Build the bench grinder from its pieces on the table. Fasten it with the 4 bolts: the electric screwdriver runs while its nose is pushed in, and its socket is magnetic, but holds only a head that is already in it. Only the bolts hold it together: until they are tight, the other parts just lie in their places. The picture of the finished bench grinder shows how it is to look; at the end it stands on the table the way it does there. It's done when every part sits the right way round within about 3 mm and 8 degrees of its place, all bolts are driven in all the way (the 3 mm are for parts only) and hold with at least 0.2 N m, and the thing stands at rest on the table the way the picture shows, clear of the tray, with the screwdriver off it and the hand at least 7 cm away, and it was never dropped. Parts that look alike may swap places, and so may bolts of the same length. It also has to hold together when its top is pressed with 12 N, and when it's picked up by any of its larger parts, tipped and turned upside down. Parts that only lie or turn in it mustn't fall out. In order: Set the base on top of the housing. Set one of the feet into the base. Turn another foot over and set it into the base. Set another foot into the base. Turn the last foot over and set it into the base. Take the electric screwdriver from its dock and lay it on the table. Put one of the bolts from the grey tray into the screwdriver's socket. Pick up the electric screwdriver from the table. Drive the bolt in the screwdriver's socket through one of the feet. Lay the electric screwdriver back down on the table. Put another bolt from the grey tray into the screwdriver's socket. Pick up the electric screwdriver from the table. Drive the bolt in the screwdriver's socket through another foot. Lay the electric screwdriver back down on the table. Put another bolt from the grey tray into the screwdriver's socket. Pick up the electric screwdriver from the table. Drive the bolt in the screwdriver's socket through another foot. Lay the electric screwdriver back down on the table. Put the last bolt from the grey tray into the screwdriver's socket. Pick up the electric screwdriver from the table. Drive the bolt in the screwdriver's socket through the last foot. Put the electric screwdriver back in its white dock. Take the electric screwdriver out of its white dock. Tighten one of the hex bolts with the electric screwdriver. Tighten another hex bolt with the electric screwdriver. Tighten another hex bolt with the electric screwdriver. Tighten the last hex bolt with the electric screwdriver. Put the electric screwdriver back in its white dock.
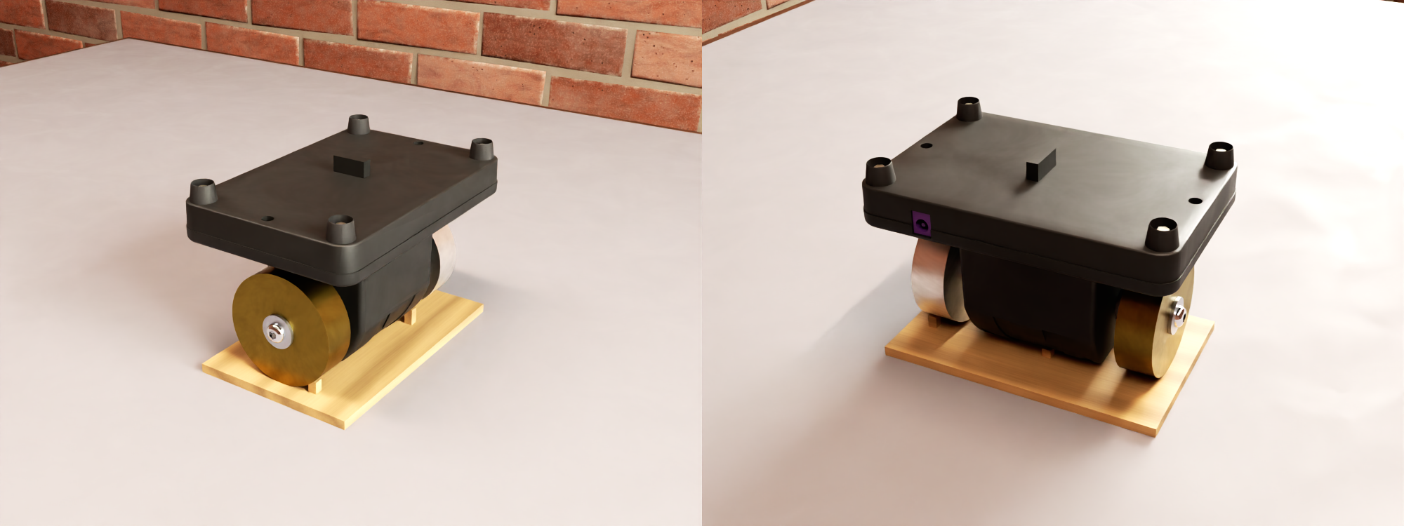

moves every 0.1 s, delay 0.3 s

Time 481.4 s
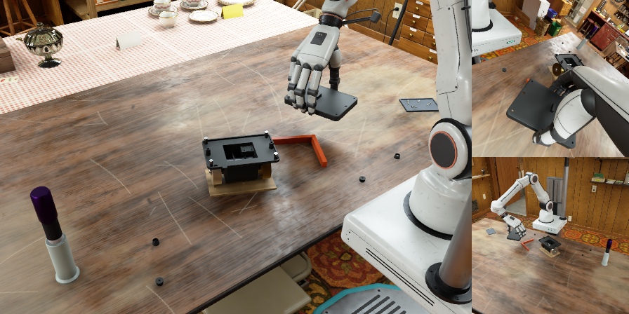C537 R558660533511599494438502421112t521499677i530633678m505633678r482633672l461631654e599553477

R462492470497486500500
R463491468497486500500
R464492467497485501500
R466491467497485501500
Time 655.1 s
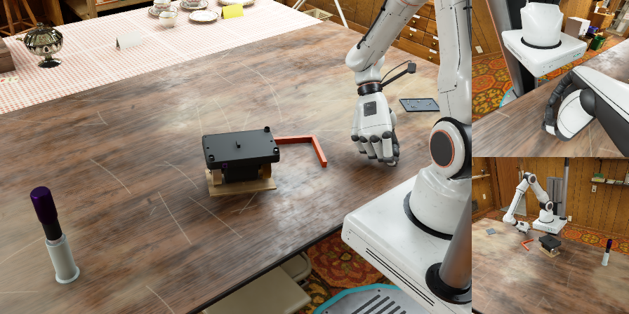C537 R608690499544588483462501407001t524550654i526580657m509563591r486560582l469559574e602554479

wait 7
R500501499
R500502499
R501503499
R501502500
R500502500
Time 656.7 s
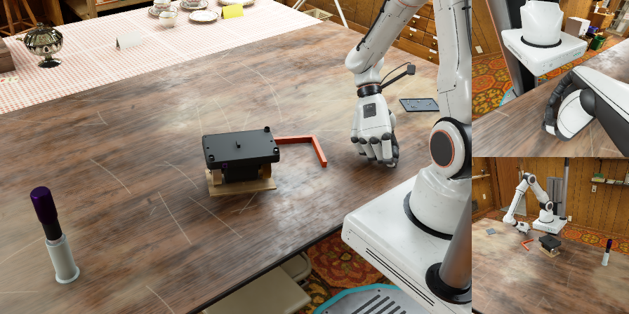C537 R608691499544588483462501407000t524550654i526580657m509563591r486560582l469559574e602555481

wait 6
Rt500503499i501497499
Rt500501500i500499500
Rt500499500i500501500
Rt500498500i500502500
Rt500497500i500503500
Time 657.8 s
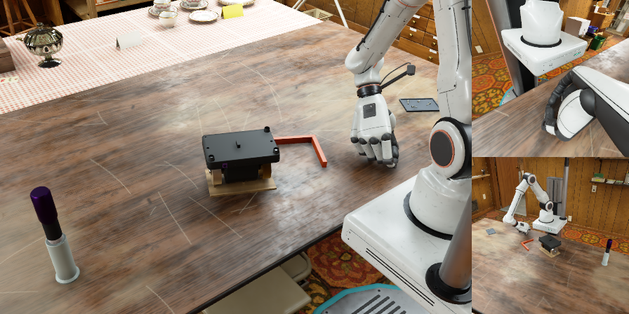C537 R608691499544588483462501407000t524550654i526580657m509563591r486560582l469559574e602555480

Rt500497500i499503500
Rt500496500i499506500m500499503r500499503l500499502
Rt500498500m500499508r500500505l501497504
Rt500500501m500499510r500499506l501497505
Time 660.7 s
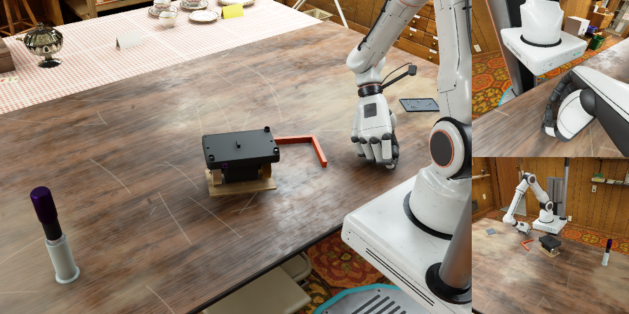C537 R608691499540590484461501408008t524546655i525588657m509561606r486557594l470555584e603554479

R504497499508503519500
R503498499508501519500
R503498498509500519500
R503498498509500519500
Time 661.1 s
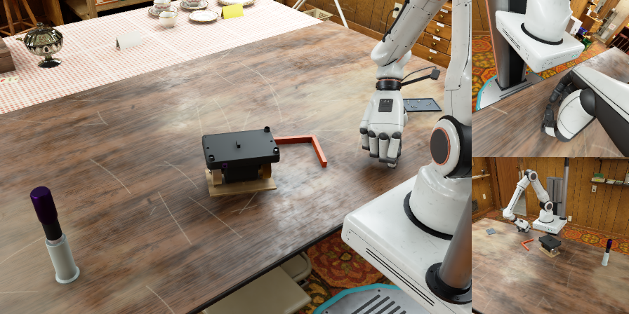C537 R608691500518598492457500410007t524546655i525588657m509561606r486557594l470555584e609550473

R503499498509500519500
R504500498508500519500
R504500498508500519500
R503500498509500518500
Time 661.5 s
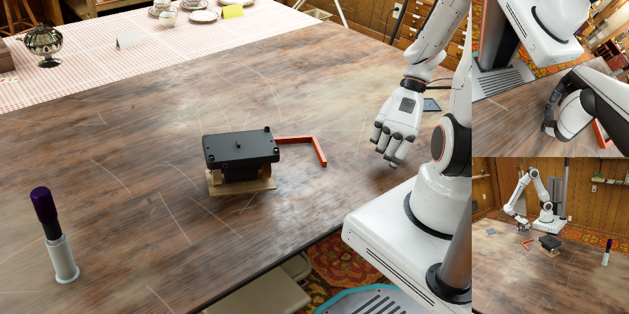C537 R608690500485599507456500410007t524546655i525588657m509561606r486557594l470555584e618546464

R502501498509500518500
R502501499509500519500
R502502499509500519500
R501503499508501517500
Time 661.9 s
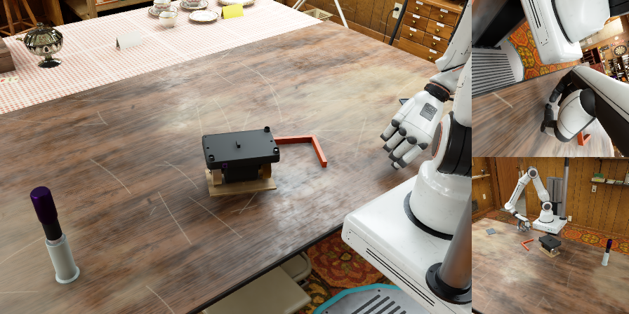C537 R608690500460590519456500410007t524546655i525588657m509561606r486557594l470555584e623546463

R500503499506501513500
R500502500504500508500
R500500499502500503500
R500500500t500505500i500495500
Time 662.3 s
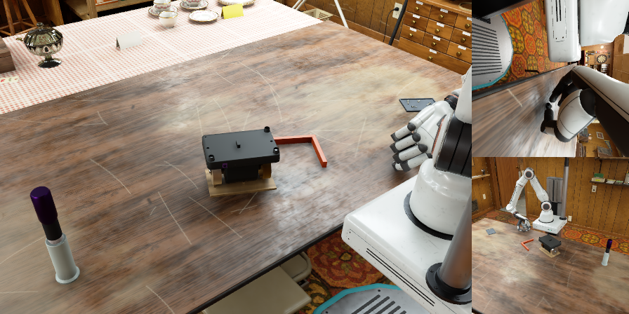C537 R607690500438573530455499410007t524546655i525588657m509561606r486557594l470555584e633550467

hold
Ri500494500
Rt500503500i501494500
Ri501494500
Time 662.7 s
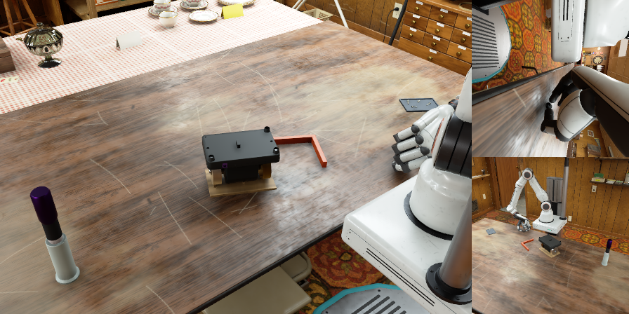C537 R607690501435569532455500410002t524550655i525584657m509561606r486557594l470555584e636551469

Rt500499500i500500499
Rt501501499i501497498m499500498r500500499l500500499
Rm500500496r500500496l501501497
Rm500499495r500500496l501501496
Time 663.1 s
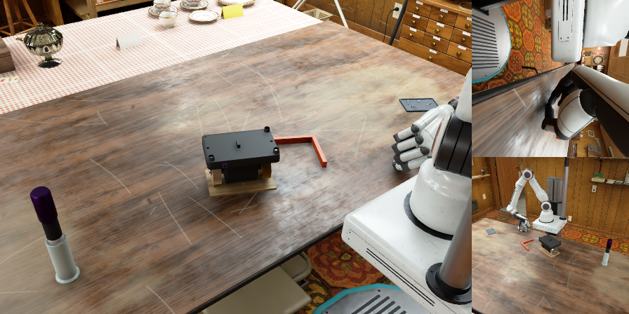C537 R607690501435569532455500410000t524551655i526581658m509561606r486557594l470555584e636551469

Ri500497499m500500496r500500496l501501496
R500499500t500502499m500500496r500501497
R500497500m500501497r499501497l500500498
R500495499r499501498
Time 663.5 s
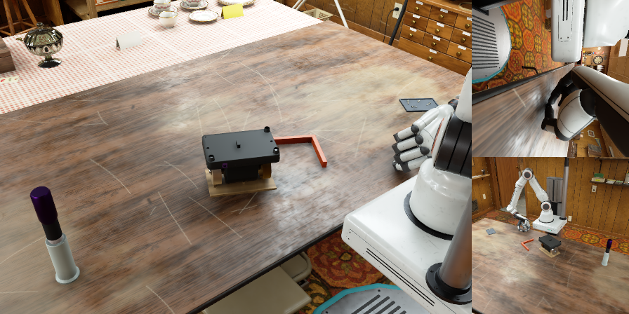C537 R607690501435569532455500410000t524550655i526580657m509561600r486557589l470557580e636551469

R500495499l500500499
R499496500m500500499r500501499
R499498500
hold
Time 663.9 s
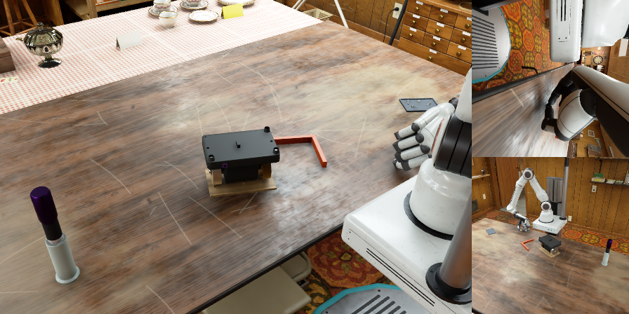C537 R607688501435569532455500411000t524550655i526580657m509562598r486558587l470557578e635550468

hold
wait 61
R500498500
R499496500
R498493501499500499500
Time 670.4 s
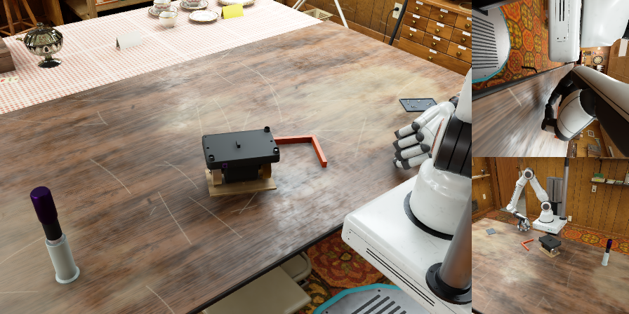C537 R607688501435569532455500411000t524550655i526580657m509562597r486558586l470557578e635550468

R494488503498501497500
R490484507497502494500
R483482511495502491500
R478482515493504489500
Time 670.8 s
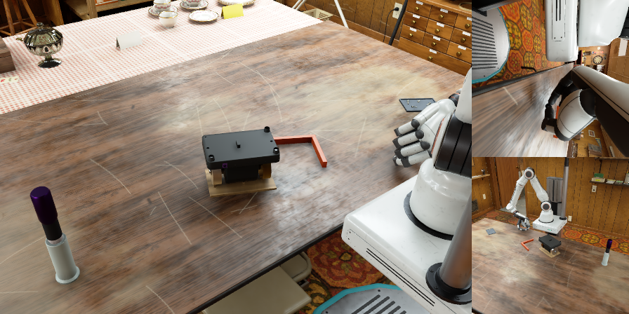C537 R607685501436570532455499411000t524550655i526580657m509562597r486558586l470557578e634549466

R473483518493506488500
R469483518493507489500
R467483517493508490500
R465485515493509491500
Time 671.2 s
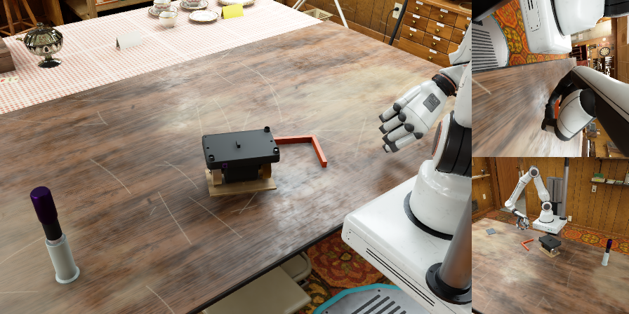C537 R600679506450582528450499413000t524550655i526580657m509562597r486558586l470557578e624545459

R462487514492509492500
R459488513492509493500
R456490511491510494500
R454492508491511494500
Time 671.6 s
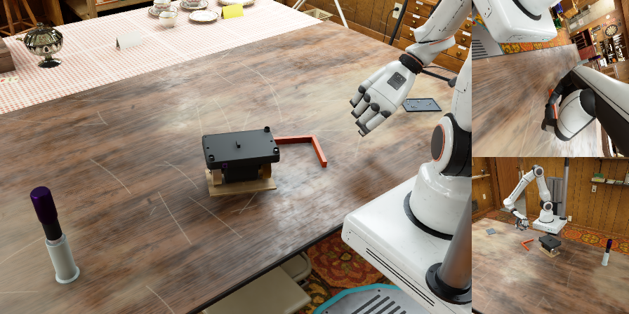C537 R585672513468592523439499420000t524550655i526580657m509562597r486558586l470557578e616542453

R452493505491511494500
R451493503491511495500
R451493501491511496500
R450493499491511496500
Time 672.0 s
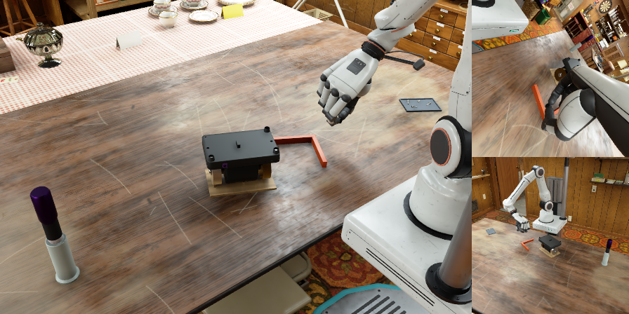C537 R564668518485598511426496433000t524550655i526580657m509562597r486558586l470557578e608543456

R449493496491511496500
R450494494491511496500
R451494491491511497500
R452494488492511497500
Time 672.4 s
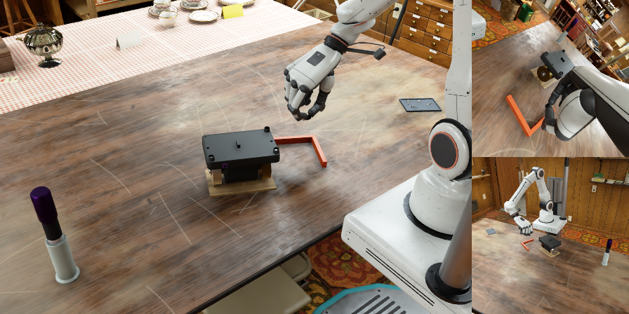C537 R545666517494600500417495445000t524550655i526580657m509562597r486558586l470557578e603544459

R452493485492511497500
R453493483492510497500
R454492482492510497500
R455492480491510497500
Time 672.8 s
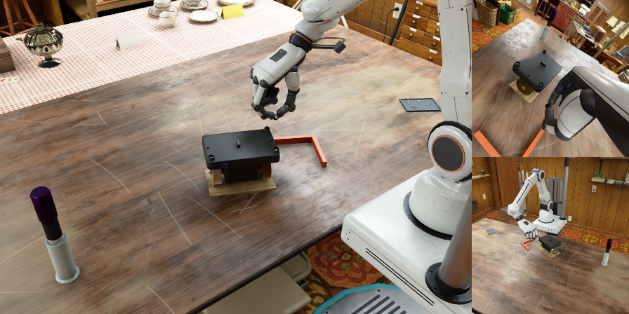C537 R520663511501599485408496462000t524550655i526580657m509562597r486558586l470557578e594547462

R457493479491510498500
R458494478492510498500
R460494477492509498500
R464495478492508498500
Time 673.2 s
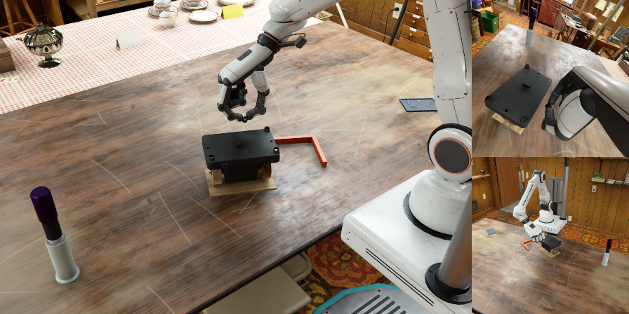C537 R503660503505596473403498474000t524550655i526580657m509562597r486558586l470557578e588549463

R471499482493508498500
R479503487495506499500
R488507492497503500500
R495508496499502500500
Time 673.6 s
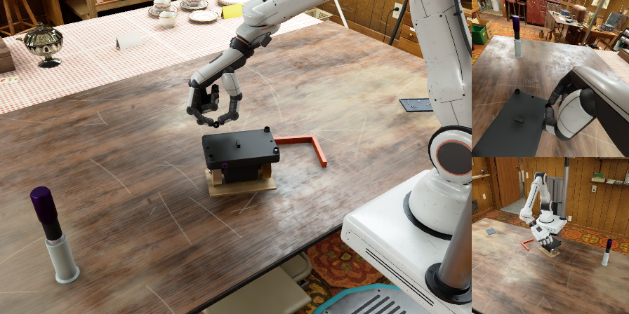C537 R485657493505592461401500487000t524550655i526580657m509562597r486558586l470557578e581551463

R499507499
R501504500
hold
hold
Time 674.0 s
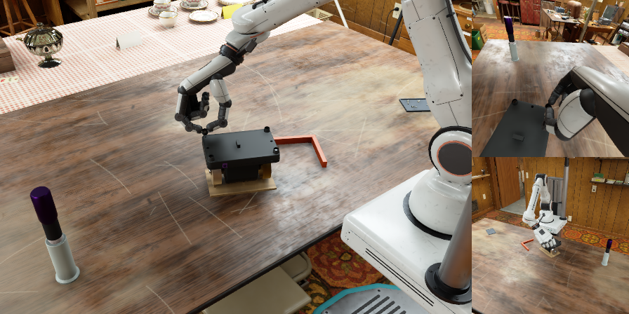C537 R480660489506590458400502491000t524550655i526580657m509562597r486558586l470557578e577553463

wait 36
R502500500
R502502500500500499500
R502503500500500498500
R501502499
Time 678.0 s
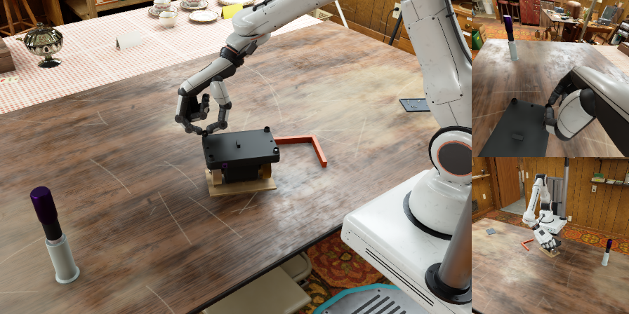C537 R480661490505590458400501492000t524550655i526580657m509562597r486558586l470557578e577554464

R502501499501500499500
R502501500
hold
hold
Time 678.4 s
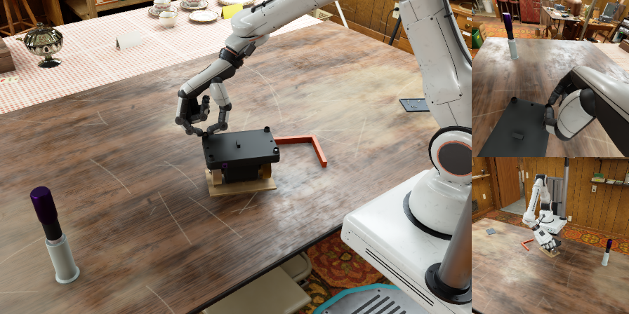C537 R480663490507590458400504492000t524550655i526580657m509562597r486558586l470557578e576554464

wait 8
Ri500497498
hold
hold
hold
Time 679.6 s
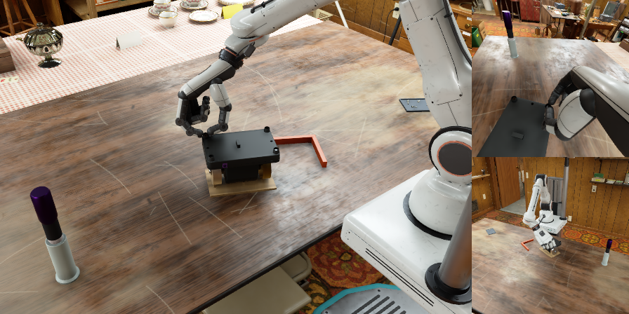C537 R481663490507591458400504492000t524550655i526580657m509562597r486558586l470557578e576554464

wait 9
Rt500501500i500499500
Rt500501500i500499500
Rt500499500i500501500
Rt500498500i500502500
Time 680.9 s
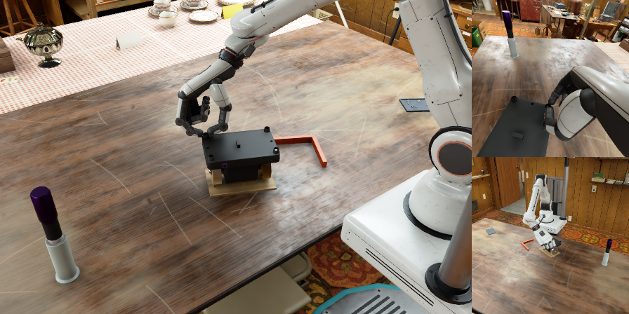C537 R481663490507591458400504492000t524550655i526580657m509562597r486558586l470557578e576554464

Rt500497500i500503500
Rt500495500i499507500m500500502r500500502l500500502
Rt500497500m500500503r500500503
Rm500500503l500500502
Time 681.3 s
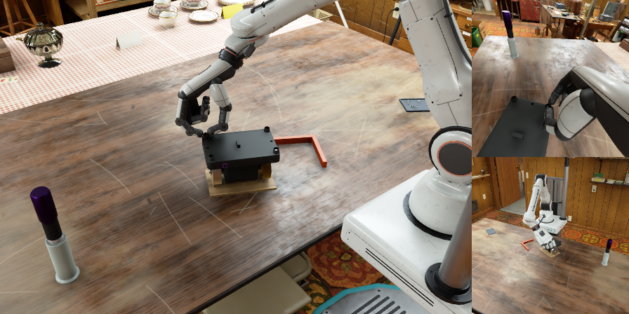C537 R481663490507591458400504492001t524549655i526581657m509562597r486558586l470557578e576554464

Rm500500503r500500503l500500502
Rm500500503r500500503l500500502
Rm500500503r500500503l500500502
Rm500500503r500499502l501500502
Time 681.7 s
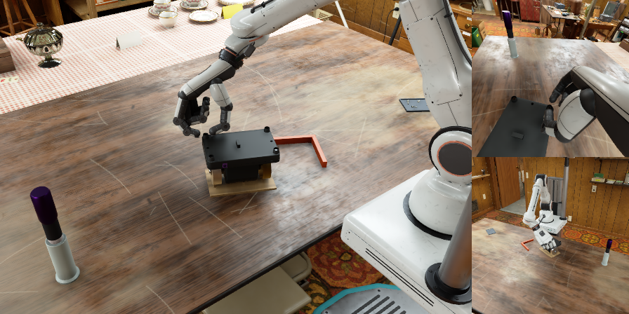C537 R481663490507591458400504492008t524545655i525588657m509562600r486558590l469557581e576554464

Rm499500503r500499502l501499502
hold
Rl500499501
hold
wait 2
